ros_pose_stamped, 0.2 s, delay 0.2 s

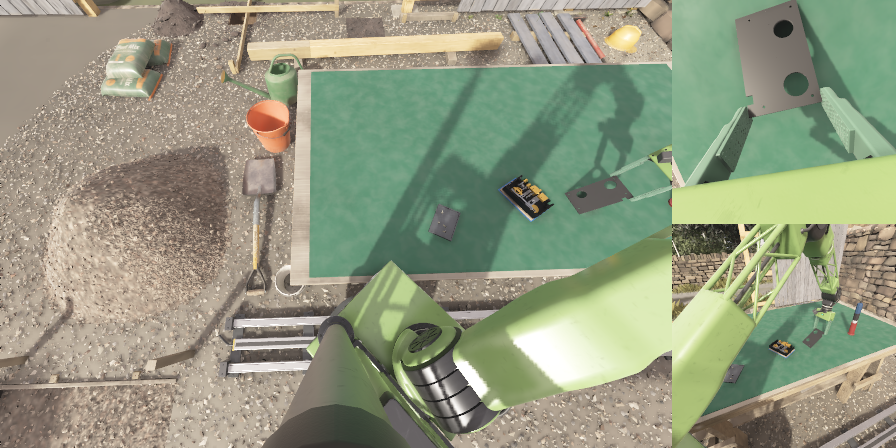R 928 -148 72, -17 10 -98, 50 87 0, 85. Base. Camera -21 235 713, 25 26 -93, 72 -69 0
pose: {position: {x: 0.9283, y: -0.1483, z: 0.0724}, orientation: {x: -0.257, y: -0.961, z: -0.028, w: 0.097}}
gripper: {position: 0.0853}
base: {forward: 0.0000, left: 0.0000, turn_left: 0.000}

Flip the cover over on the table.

pose: {position: {x: 0.8960, y: -0.1279, z: 0.1163}, orientation: {x: -0.259, y: -0.961, z: 0.028, w: -0.095}}
gripper: {position: 0.0756}
